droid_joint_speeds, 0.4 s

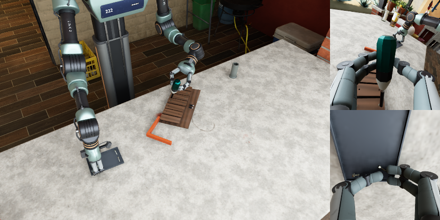R joints 33 16 44 7 -72 -12, 584 -423 6, 9 -13 -99, 100 4 9, 6, tips 0 -12 129, 12 11 131, -12 11 131. L joints -9 9 103 77 -64 34, 470 82 175, 43 -85 -30, -79 -52 32, 27, tips 0 23 145, 12 -21 147, -12 -22 146. Torso joints 781. Base. Camera 1252 -496 964, -59 39 -70, 55 84 0

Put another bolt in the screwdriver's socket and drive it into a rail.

[0.00, 0.00, 0.00, 0.00, 0.00, 0.00, 0.95, 0.000, 0.000, 0.000, 0.000, 0.000, 0.000, 0.000, 0.000, 0.000, 0.00, 0.00, 0.03, -0.01, 0.00, 0.02, 0.90, 0.000, 0.000, 0.000, 0.000, 0.000, 0.000, 0.000, 0.000, 0.000, 0.000, 0.000, 0.000, 0.000]
